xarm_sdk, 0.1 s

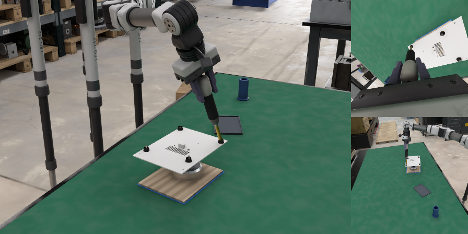R 718 -441 261, 16 36 -92, -45 -80 -39, 35. Base. Camera 1158 -1436 670, -43 81 -40, 88 47 -1
arm.set_servo_cartesian([718.0, -440.9, 261.2, -156.8, 2.2, -28.3])
arm.set_gripper_position(272)
base.move(0.0, 0.0, 0.0)

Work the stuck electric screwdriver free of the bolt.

arm.set_servo_cartesian([713.0, -446.8, 247.0, -154.3, 2.8, -28.7])
arm.set_gripper_position(4)
